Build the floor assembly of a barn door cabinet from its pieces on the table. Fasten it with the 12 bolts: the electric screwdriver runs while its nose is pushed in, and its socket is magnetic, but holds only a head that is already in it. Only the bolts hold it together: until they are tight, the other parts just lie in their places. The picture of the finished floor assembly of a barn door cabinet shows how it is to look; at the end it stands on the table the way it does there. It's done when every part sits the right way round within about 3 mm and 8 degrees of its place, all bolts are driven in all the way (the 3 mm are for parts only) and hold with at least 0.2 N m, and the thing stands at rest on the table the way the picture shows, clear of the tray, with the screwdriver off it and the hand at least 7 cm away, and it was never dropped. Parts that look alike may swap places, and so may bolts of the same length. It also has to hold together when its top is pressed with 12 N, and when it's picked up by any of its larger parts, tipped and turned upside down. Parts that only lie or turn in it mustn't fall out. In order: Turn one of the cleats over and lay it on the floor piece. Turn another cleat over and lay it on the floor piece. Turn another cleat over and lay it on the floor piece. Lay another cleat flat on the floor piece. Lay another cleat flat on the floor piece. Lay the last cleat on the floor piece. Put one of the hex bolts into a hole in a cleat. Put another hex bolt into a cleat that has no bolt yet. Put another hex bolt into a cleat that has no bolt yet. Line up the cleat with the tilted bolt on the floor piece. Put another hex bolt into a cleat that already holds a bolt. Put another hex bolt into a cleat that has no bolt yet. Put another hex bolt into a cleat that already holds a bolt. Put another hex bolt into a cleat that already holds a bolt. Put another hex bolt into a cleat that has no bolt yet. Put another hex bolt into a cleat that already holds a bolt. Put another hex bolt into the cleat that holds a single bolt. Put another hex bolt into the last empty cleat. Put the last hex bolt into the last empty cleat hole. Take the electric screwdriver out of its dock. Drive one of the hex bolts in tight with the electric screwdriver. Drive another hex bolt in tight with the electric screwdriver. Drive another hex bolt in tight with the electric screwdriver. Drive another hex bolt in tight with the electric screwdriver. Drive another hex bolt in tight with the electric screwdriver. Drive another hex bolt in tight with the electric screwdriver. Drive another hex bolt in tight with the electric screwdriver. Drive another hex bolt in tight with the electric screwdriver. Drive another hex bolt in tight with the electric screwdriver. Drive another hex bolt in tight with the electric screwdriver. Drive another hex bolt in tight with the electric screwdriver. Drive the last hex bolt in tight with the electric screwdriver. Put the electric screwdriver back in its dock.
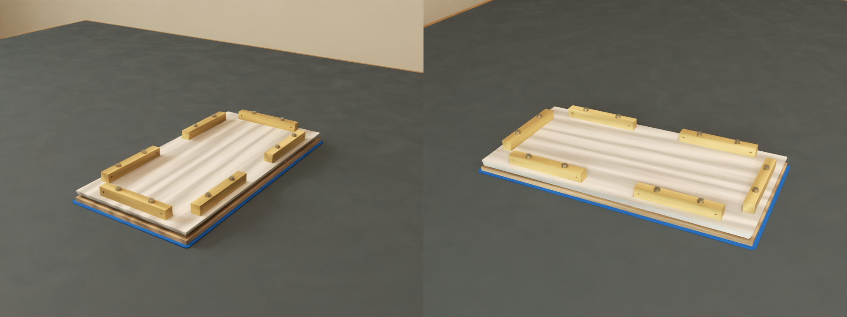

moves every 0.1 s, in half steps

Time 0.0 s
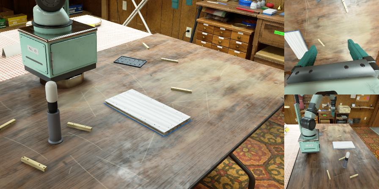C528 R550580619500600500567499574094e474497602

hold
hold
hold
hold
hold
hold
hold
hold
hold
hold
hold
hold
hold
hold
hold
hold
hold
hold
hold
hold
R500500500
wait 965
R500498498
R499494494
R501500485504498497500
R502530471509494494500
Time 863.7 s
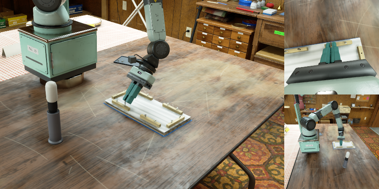C528 R494652529451575456428495569006e501534582

hold
hold
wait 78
R502502500
R502504500
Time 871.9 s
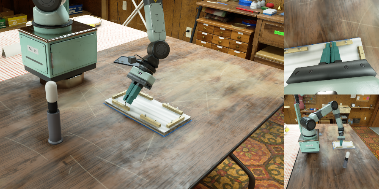C528 R494652528452576456428495569006e501534582

R500506500
R498506500
hold
R500502500
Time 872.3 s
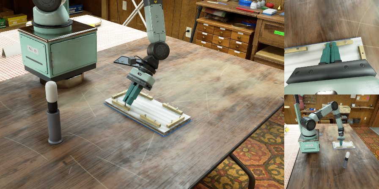C528 R494653528452576456428495569006e501535581

R500502500
hold
hold
R500502500
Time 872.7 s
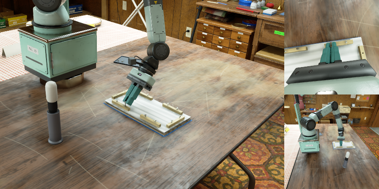C528 R494653528452576456428494569006e501535581

R500506500
R500508500
R500508500
R500506500498500500514
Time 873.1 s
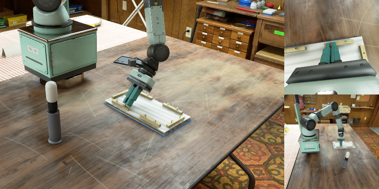C528 R494655528452575456428494569006e502536581

R500504500498500500508
hold
hold
hold
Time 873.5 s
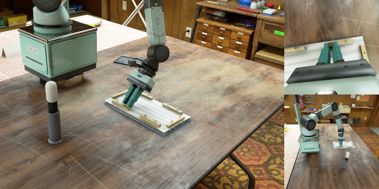C528 R494655528451575455428495569014e502537582

hold
hold
hold
hold
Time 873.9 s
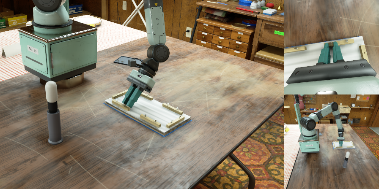C528 R494655528451575455428495569014e502537582

hold
hold
hold
hold
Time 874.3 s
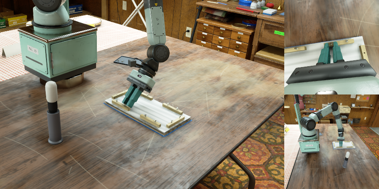C528 R494655528451575455428495569014e502537582

hold
hold
hold
hold
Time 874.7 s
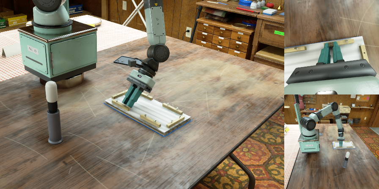C528 R494655528451575455428495569014e502537582

hold
hold
hold
hold
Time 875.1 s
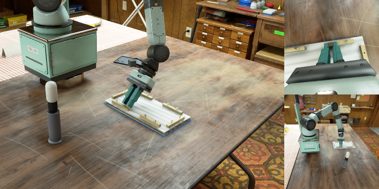C528 R494655528451575455428495569014e502537582

hold
hold
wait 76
R500496500
R500480502
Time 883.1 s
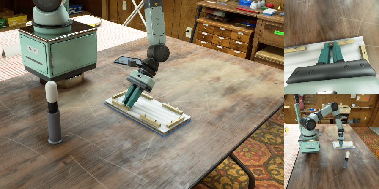C528 R494655528451575455428495569014e502537582

R501460504
R505438517504500499500
R509428535506498499500
R514436562510498500500
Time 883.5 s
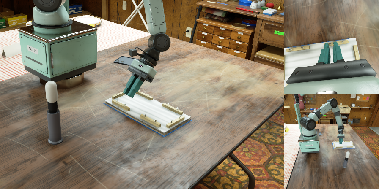C528 R495644532452576457428494569014e498526583

R519452586512496498500
R520472602514496497500
R522488610516496497500e483472536
R527496615519496494500
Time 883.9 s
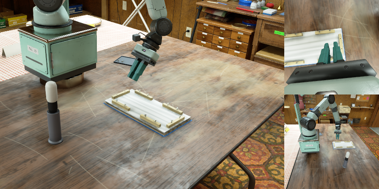C528 R499637552455581463425489566014e492516590

R529500615521496494500
R525498615523496491500
R521496616525496491503
R513494618526496489500
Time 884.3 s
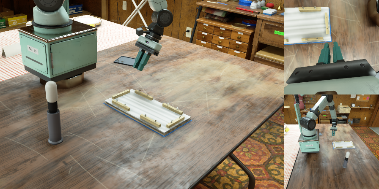C528 R504636576461588475423483561016e489512594

R505494617528496486495
R495494617530498486500
R487492621532498486500
R482496624533496483500
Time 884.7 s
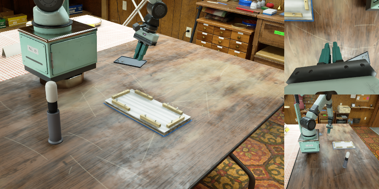C528 R503635601470595493419479555011e485507595

R477500621535496481500
R469500614535498481500
R463498603535498481500
R460498596537498480500
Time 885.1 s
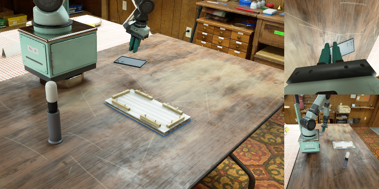C528 R498635622482598512415478549011e482503593

R461500589537498480500
R460506585535498481500
R459512581535500479500
R463522572535500479500
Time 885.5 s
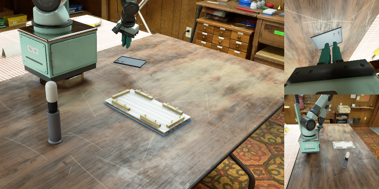C528 R489636643496592538411479541011e485507586

R466530566535500479500
R472544556535500479500e572620453
R480554543533500479500
R487560527527500482500
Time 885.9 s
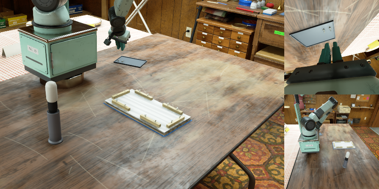C528 R483644655509581559408484536011e499529579

R489560514522500488500
R493552505513500493500
R498540500
R500522500
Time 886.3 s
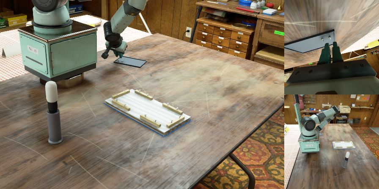C528 R482654657513574566407485535011e504549574

hold
hold
hold
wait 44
R500504500
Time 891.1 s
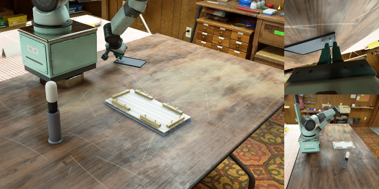C528 R482655657513574566407485535011e505550574

R496512499
R496516499
R500514500
R502508502
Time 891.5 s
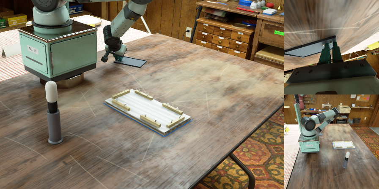C528 R481658656513574566407485535011e505553574

R500504500
R500502500500500500489
hold
hold
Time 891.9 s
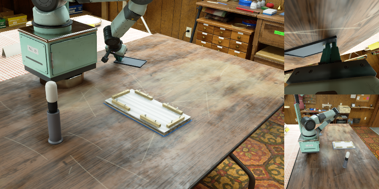C528 R482658656513574566407486535006e505553574

R498502500500500500500
hold
hold
R498502500
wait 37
R498488498
R497466496499502504500
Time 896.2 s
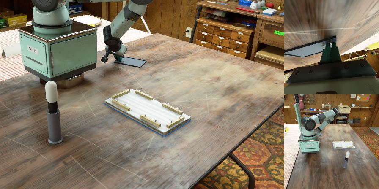C528 R481658656514574566407486534006e505553574

R501448494498504511500
R506444491498506521500
R511446484498510529500
R516448477494512534500
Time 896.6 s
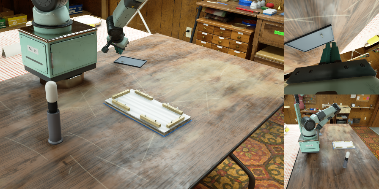C528 R482647654507576565412474539006e501538570

R519454470493512536500
R523462463493514536500
R524470457493514536500
R525478452493516536500
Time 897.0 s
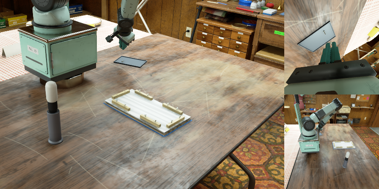C528 R487638647493579561425456549006e494527561

R526486448490516534500
R526492448490516533500
R528498446489516535500
R529502441489518535500
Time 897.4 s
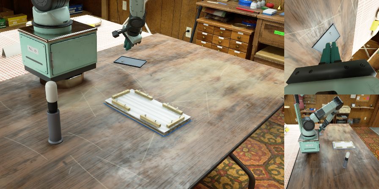C528 R492636636480580557445443561006e490523557

R529502441488518533500
R529504441486518531500
R528504437486518531500
R528506433484520532500
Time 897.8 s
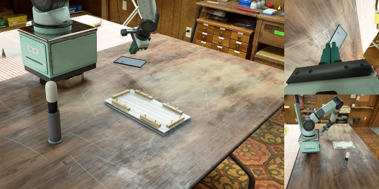C528 R498637623469579553468439572006e489522557

R523508430483522530500
R517510431483520528500
R513510430483520528500
R510510427483522528500
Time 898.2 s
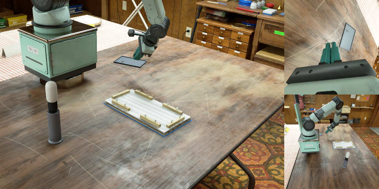C528 R502638609460578549492444582006e490523557

R506508425483522526500
R501508424483522526500
R493508424481524526500
R487508423480524524500
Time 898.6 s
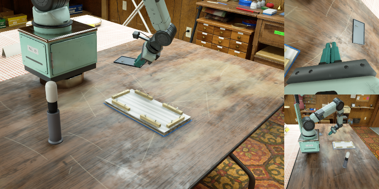C528 R503640593454575547516456588006e490525555

R481508424480524522500
R477508425480524522500
R471508424480526522500
R467508425480528520500
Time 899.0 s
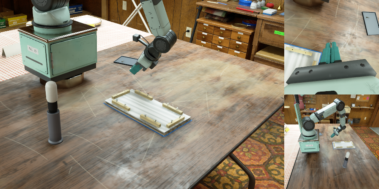C528 R498642577450574545538472588006e489526552

R463508424477528519500
R465510423479528516500
R465514425481528516500
R463518426481528516500
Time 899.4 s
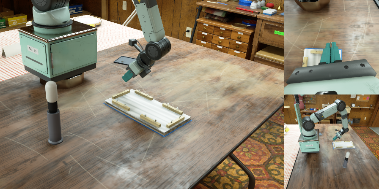C528 R492643563450574544556489582006e487526547

R466522433484524511500
R474528440487518509500
R486532460493512504500
R494532481
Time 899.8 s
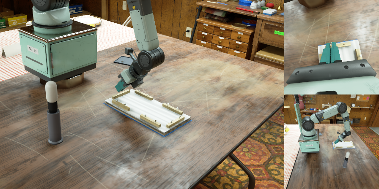C528 R486648550451575544569502573006e486531542

R499524494498500500500
hold
hold
hold
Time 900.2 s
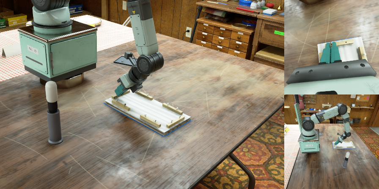C528 R485652548451575544569503572006e487533542

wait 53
R500502498
R500504498
R500506500
hold
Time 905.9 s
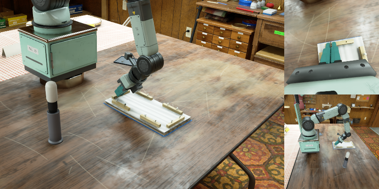C528 R485653548451575544569503572006e487534541

hold
R500502500
R500504500
hold
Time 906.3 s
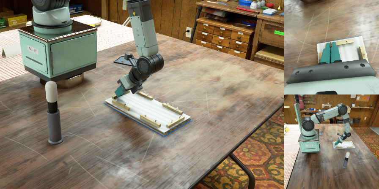C528 R485654548451575544569503572006e487534541

hold
R500504500
R500508500
R500510500
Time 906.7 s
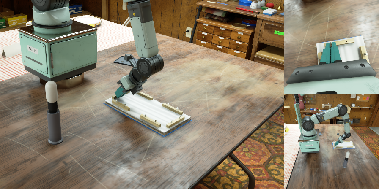C528 R485654548451575544569503572006e488535541

R500508500500500500514
R502504500500500500508
hold
hold
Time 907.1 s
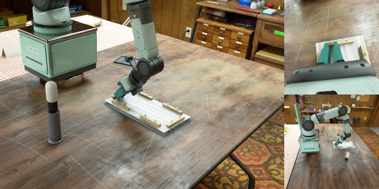C528 R486655548451575544569503572015e488536541

hold
hold
hold
hold
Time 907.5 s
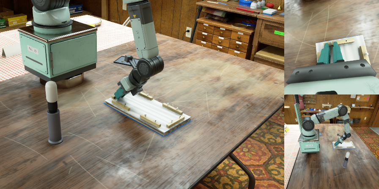C528 R486655548451575544569503572014e488536541

hold
hold
hold
hold
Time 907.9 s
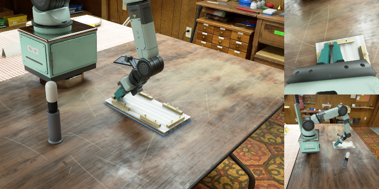C528 R486655548451575544569503572014e488536541

hold
hold
hold
hold
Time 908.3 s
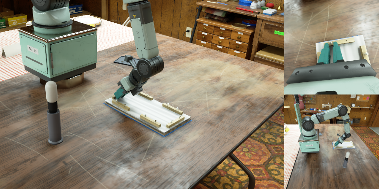C528 R486655548451575544569503572014e488536541

hold
hold
hold
hold
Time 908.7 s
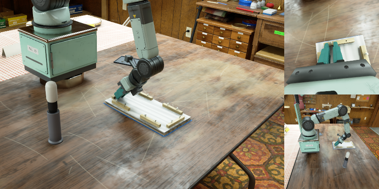C528 R486655548451575544569503572014e488536541

hold
hold
hold
hold
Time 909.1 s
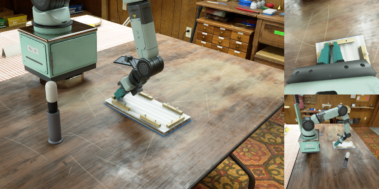C528 R486655548451575544569503572014e488536541

hold
hold
hold
hold
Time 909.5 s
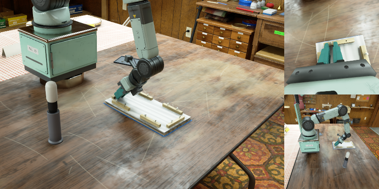C528 R486655548451575544569503572014e488536541

hold
hold
hold
hold
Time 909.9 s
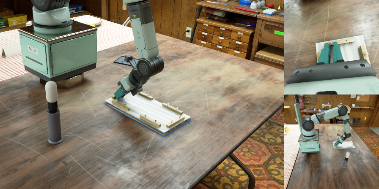C528 R486655548451575544569503572014e488536541

hold
hold
hold
hold
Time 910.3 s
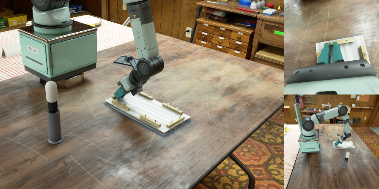C528 R486655548451575544569503572014e488536541

hold
hold
hold
hold
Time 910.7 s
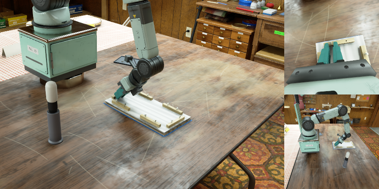C528 R486655548451575544569503572014e488536541

hold
hold
hold
hold
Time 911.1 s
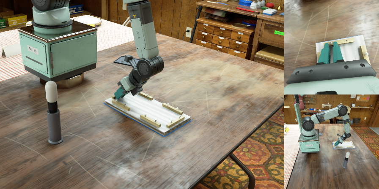C528 R486655548451575544569503572014e488536541

hold
hold
hold
hold
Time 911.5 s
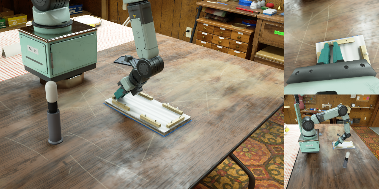C528 R486655548451575544569503572014e488536541

hold
hold
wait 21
R498492500
R498472502
